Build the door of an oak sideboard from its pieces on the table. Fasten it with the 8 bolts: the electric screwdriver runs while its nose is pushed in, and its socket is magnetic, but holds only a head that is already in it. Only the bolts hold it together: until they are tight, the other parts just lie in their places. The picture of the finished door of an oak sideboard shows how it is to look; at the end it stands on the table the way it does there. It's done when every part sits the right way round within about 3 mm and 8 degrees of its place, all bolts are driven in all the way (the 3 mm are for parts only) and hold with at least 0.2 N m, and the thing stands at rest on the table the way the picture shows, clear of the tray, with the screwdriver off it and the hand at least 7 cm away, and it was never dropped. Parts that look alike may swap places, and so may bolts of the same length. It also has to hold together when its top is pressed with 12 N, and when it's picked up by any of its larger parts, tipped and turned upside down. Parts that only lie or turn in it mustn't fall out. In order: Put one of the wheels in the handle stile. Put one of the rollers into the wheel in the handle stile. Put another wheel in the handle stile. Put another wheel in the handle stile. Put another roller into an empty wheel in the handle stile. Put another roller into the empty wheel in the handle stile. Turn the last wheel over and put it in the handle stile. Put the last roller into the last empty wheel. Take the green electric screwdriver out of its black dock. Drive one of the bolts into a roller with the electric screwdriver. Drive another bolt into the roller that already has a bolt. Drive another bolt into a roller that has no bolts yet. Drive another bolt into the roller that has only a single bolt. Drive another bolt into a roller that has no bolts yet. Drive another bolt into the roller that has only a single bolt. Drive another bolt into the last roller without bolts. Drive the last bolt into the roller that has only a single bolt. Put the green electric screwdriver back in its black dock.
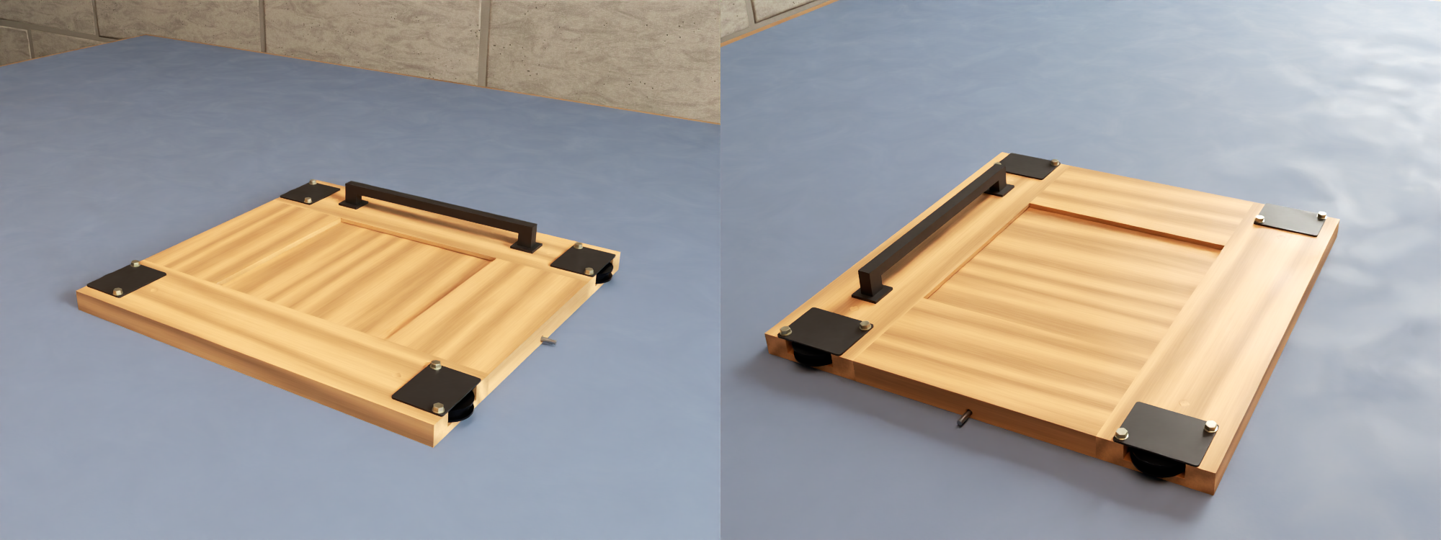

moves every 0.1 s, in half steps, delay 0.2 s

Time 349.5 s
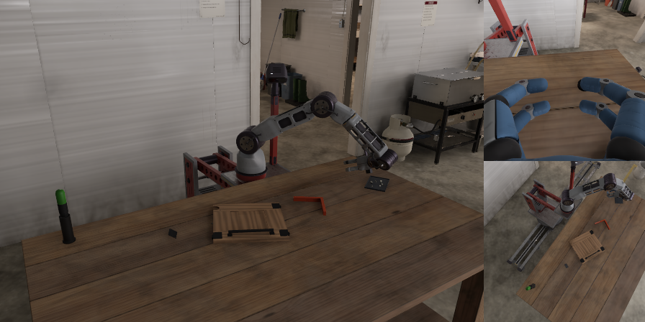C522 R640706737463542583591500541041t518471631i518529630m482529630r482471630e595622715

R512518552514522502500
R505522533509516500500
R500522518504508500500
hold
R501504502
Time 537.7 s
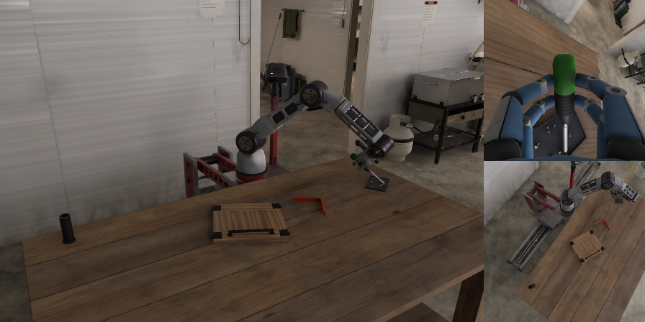C522 R645695718488562577567448552024t518480646i518520646m482520646r482480645e581608710

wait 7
R502500499m500460476
R504500498
R504500500
R504500500
R504500498499500498500
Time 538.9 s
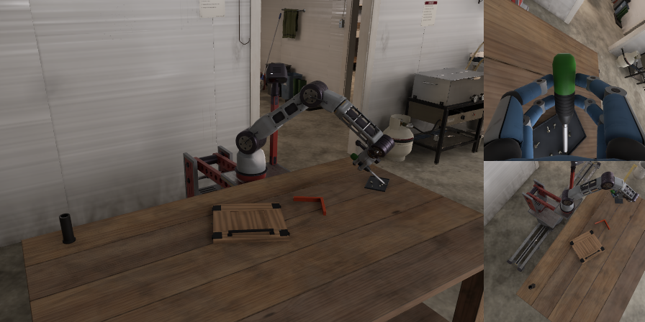C522 R645695718488562577567448552024t518480646i518520646m482520646r482480645e582608710

R499502498498500496500
R495508503496500491500
R491516504494500487500
R489518505493500486500
R488520503492500484500
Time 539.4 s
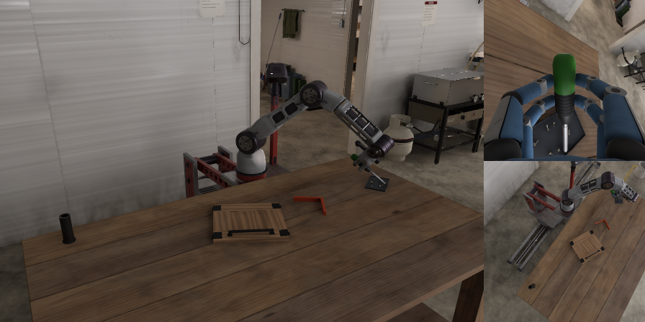C522 R645696718490564576565446553024t518480646i518520646m482520646r482480645e581607711

R489520505492500484500
R491518504492500484500
R496510500
hold
hold
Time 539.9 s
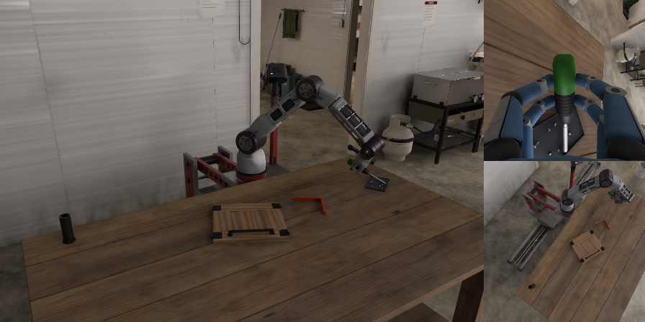C522 R643702720500570572557441557024t518480646i518520646m482520646r482480645e576602713

R502498499
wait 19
Rr499541476
Ri499458475r499541476
Ri499458475r499541476
Ri499458475r499541476
Ri499458475r499541476
Ri499458475r499541476
Ri499458475r499541476
Ri499458475r499541476
Ri499458475r499541476
Ri499458475r499541476
Ri499458475r499541476
Ri499458475r499541476
Ri499458475r499541476
Ri499458475r499541476
Rt501531484i499458475r499541476
Ri499458475r499541476
Ri499458475m499459476r499541476
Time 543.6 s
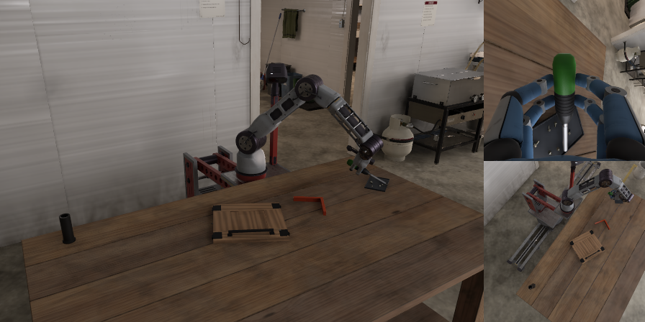C522 R643702719501570571556441558024t519480646i518520646m482520646r482480646e576602713

Ri499458475r499541476
Ri499458475r499541476
Ri499458475r499541476
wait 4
R500496500
R496492502
R493488503
R490484503
R486482498497498499500
R480480490494496501500t499530484m500460476
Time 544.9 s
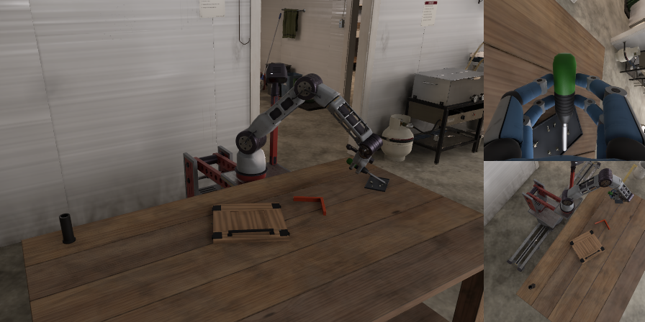C522 R642700720501570571556441558024t519480646i518521646m482520646r482479646e575601713

R466480474491490504500
R451482457488484508500
R440482444483480510500
R434484436481478511500
R431486431482476513500
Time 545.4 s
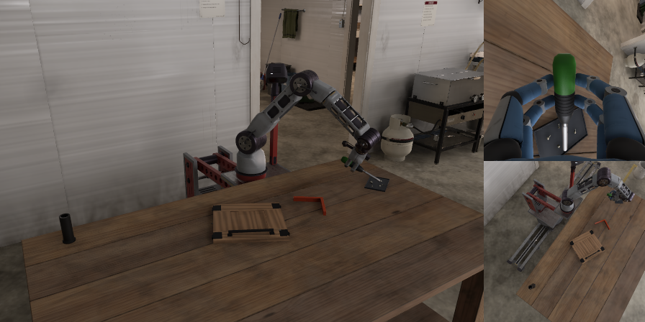C522 R632695713492575565553448567024t518480646i518520646m482520646r482479646e570597714

R430488427480476514500
R432486428480476514500
R432482428483476515500
R435480429483474515500
R437478428484474517500
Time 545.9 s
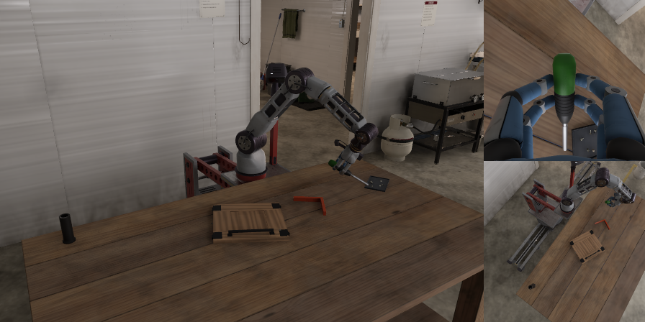C522 R613692694470583548542466584024t518480646i518520646m482520646r482480646e565593712

R436478426484476517500
R435480425484476517500
R434480423484476519500t501531484
R438482421486476518500
R437480419487476519500
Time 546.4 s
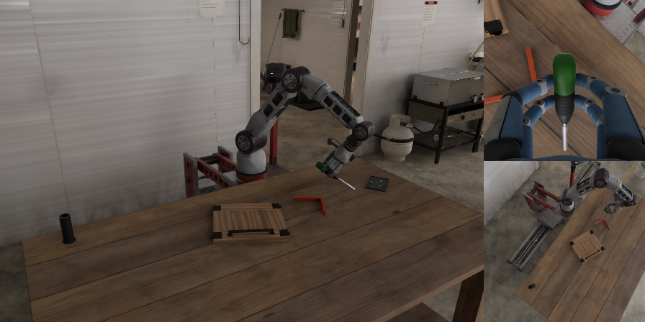C522 R594686674449582527525484595024t518480646i518520646m482520646r482480646e561592710

R436480422485474520500
R439480423485474520500
R441476424488474521500
R443476423488476521500
R445478422488476521500
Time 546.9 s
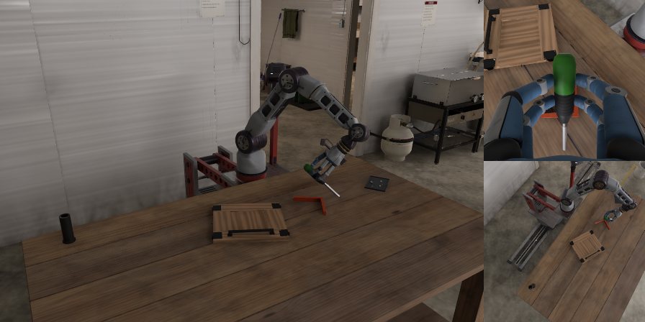C522 R578681654434574507507498600024t519480646i518521646m482520646r482479646e558592707

R450480422489476523500
R452482423487476524500
R457484423487474524500
R459486424490474525500
R460486426491476527500
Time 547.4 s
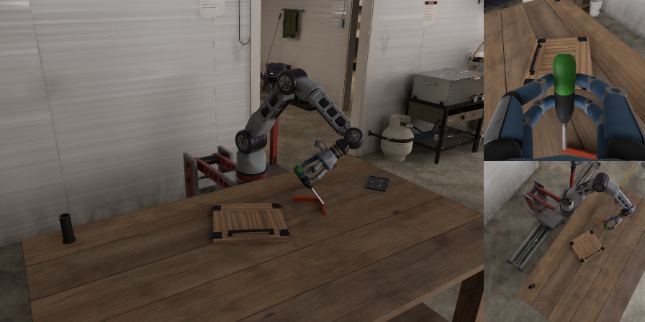C522 R563675633421559484485507599024t519480646i518521646m482520646r482479646e556593703

R461486428489476528500
R463490427489474528500
R468492424490474529500
R473492424490474529500
R479496428490474531500
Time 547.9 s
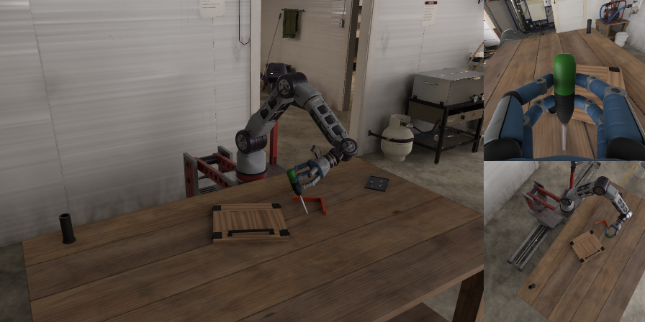C522 R552671612415537461462509592024t519480646i518521646m482520646r482479646e555596697

R482498433491476528500
R486504438491478528500t499530484
R489510450492482524500
R495520462494484520500
R498520477497490512500
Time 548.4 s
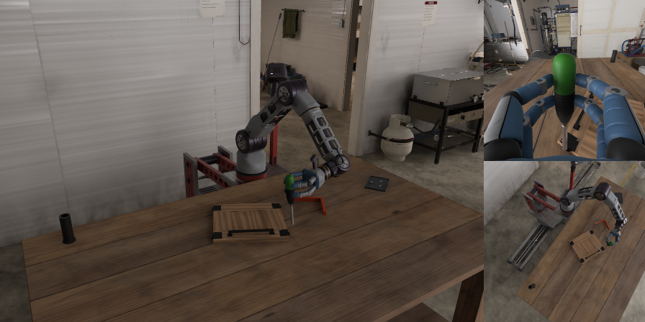C522 R546669593419510442442503581024t519480646i518521646m482520646r482480646e554602689

R497522490498496505500
R499514498499498503500
R500506500
hold
hold
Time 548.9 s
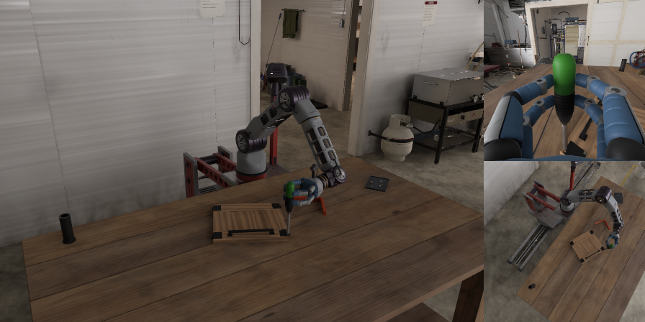C522 R545674587424500435435498576024t518480646i518520646m482520646r482480645e556607684

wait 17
Ri500458476
hold
hold
hold
hold
hold
hold
hold
hold
hold
hold
hold
hold
hold
hold
hold
Rt501531484
hold
hold
hold
hold
R500500500
R502502499
hold
R501502502
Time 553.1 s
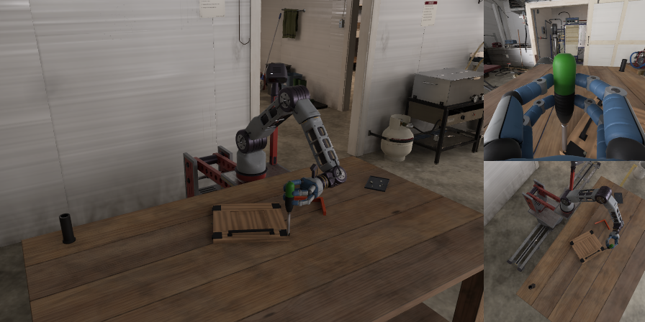C522 R545674587424500435435498576024t519480646i518521646m482520646r482479646e556607684

R500502500
R500504500
hold
R498502501
R498504501t499530484
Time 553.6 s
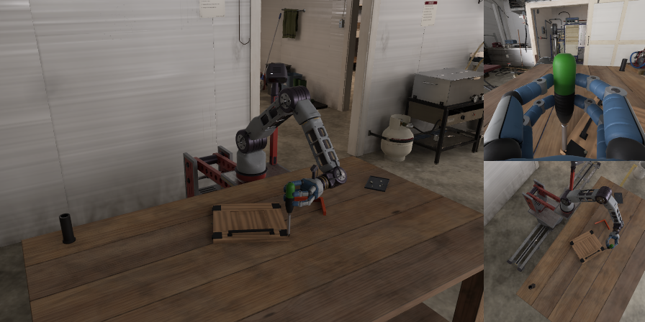C522 R546675587424500435435498576024t519480646i518521646m482520646r482479646e556608683

R500500500
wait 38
R499500498
R499498498
R498496501
Rt500531484
hold
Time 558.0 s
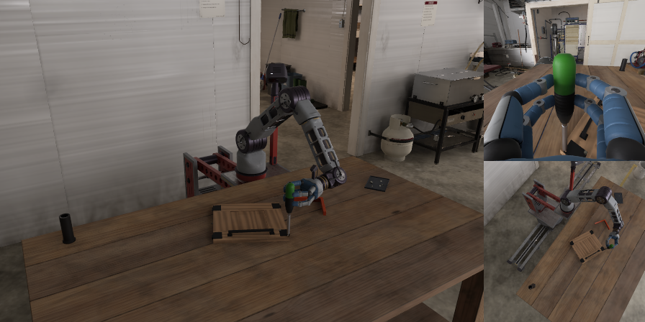C522 R546675587424500435435498576024t518480646i518521646m482520646r482480645e556608683

hold
R500500500
R500502500
R500504500
hold
hold
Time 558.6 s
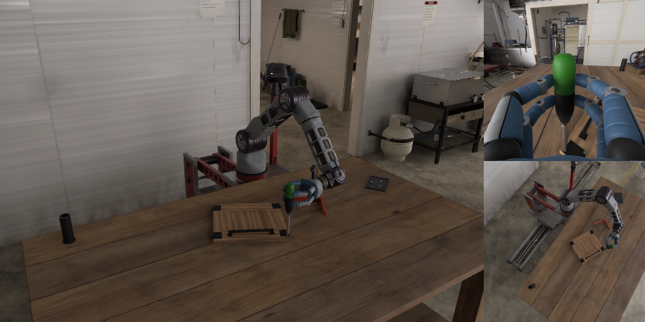C522 R545675587424500435435498576024t518480646i518521646m482520646r482480645e556607683

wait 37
R501500502
R503502501
R503502501
R500504500
hold
R500502500
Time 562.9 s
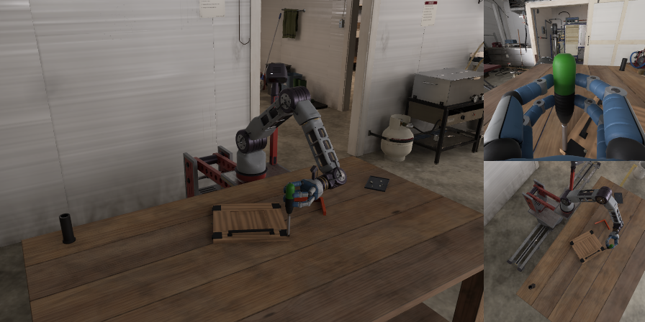C522 R546676587424500435435498576024t518480646i518521646m482520646r482480645e556608683

hold
hold
hold
hold
hold
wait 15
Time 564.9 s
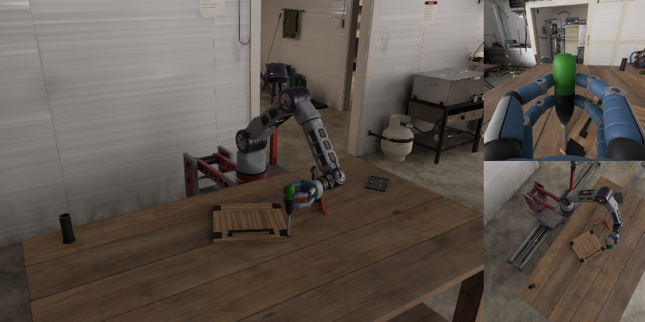C522 R546676587424500435435498576024t518480646i518521646m482520646r482480645e556608683

hold
hold
hold
hold
hold
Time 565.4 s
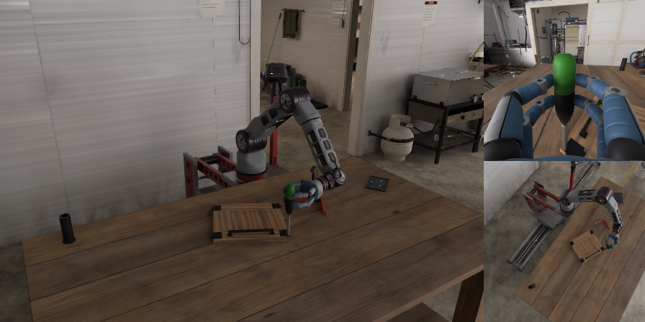C522 R546676587424500435435498576024t518480646i518521646m482520646r482480645e556608683

hold
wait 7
R500502500
R500506500
R500508500
R500508500
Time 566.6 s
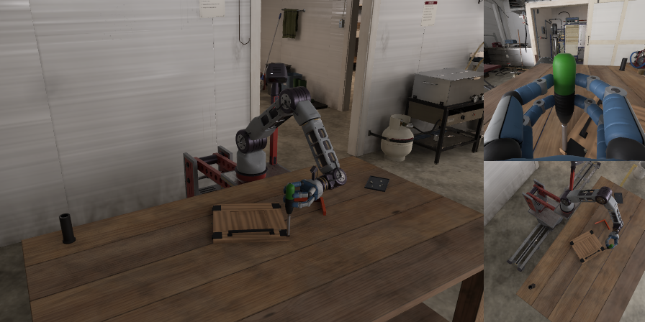C522 R546676587424500435435498576024t518480646i518521646m482520646r482480645e556608683

R500508500
hold
hold
R500506500
hold
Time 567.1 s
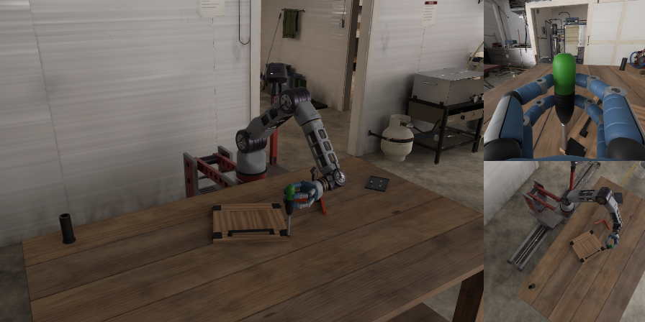C522 R546677587424500435435498576024t518480646i518521646m482520646r482480645e557609682

hold
R500506500
hold
hold
hold
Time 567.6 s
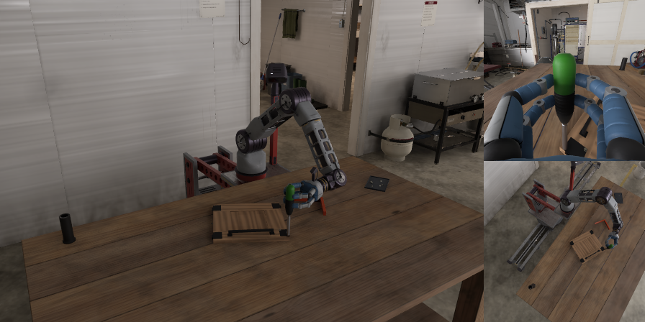C522 R546677587424500435435498576024t518480646i518521646m482520646r482480645e557609682

R500506500
hold
hold
R502506499
hold
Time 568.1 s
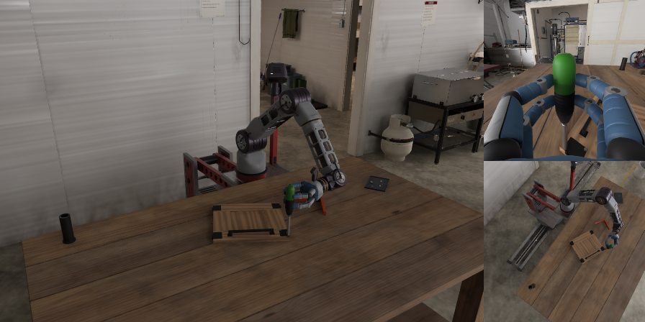C522 R546677587424500435435498576024t518480646i518521646m482520646r482480645e557609682

hold
R500506500
hold
hold
hold
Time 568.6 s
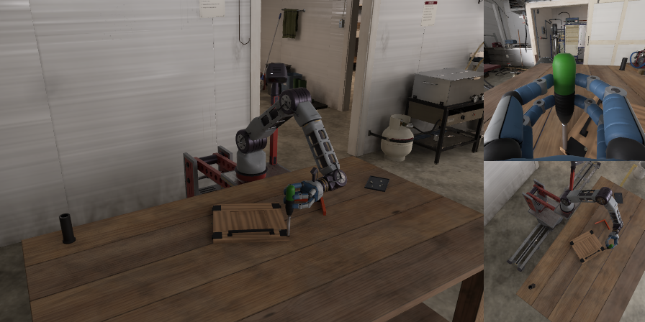C522 R546678587424500435435498576024t518480646i518521646m482520646r482480645e557609682

R498506501
hold
hold
hold
hold
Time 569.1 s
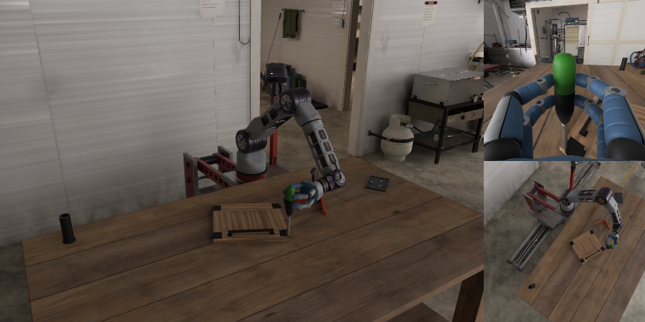C522 R546678587424500435435498576024t518480646i518521646m482520646r482480645e557609682

hold
hold
hold
Ri500456473m500458474r500539478
Rt500528486i500454472m500456473r500537480
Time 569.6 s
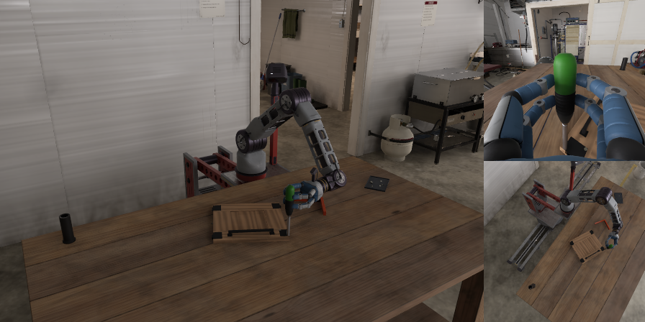C522 R546678587424500435435498576024t518482645i518522647m482521647r482481644e557609682

Rr500538479
Rt500529485m500457474
Ri500456473m500458474r500539478
hold
hold
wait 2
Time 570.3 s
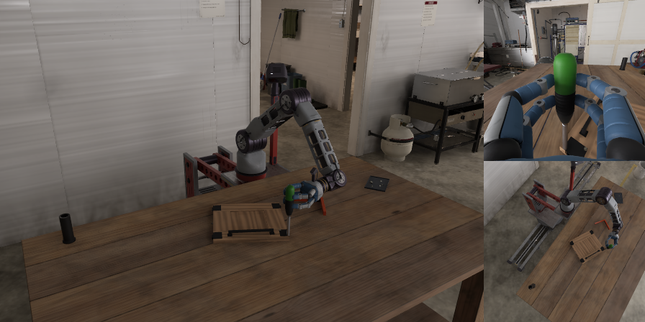C522 R546678587424500435435498576024t519481645i518522646m482521646r482480645e557609682

hold
hold
hold
hold
hold
hold
Rr500539479
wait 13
Rt500529486
hold
hold
hold
Rt499530485
hold
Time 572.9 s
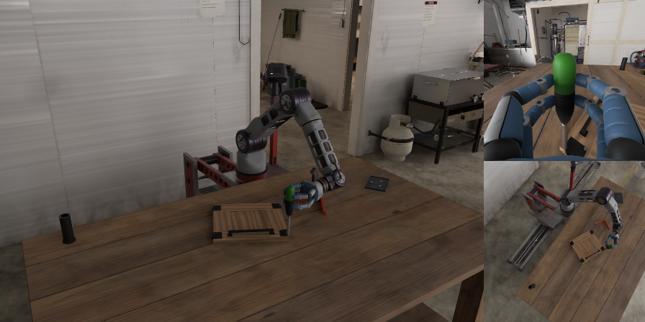C522 R546678587424500435435498576024t519481646i518521646m482520646r482480645e557609682

hold
R498504496503500496500
R492498493505500493500t500530485
R483494488510500489500
R474496479516500481500
R468498471520500477500
R467502469522500476500
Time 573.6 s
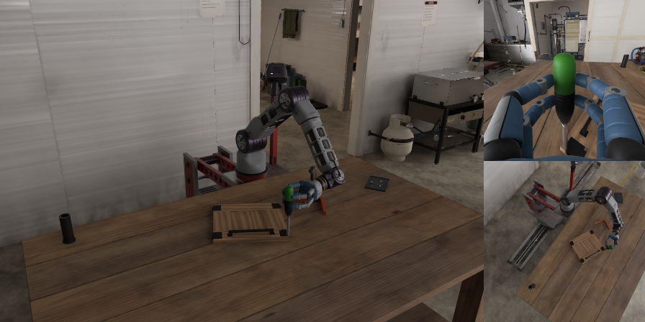C522 R545677586424504435435498576024t518480646i518521646m482520646r482480645e555607683

R468502471521500474500
R470504474519500475500
R474502477516500479500
R480500481513500485500
R484494485508500489500
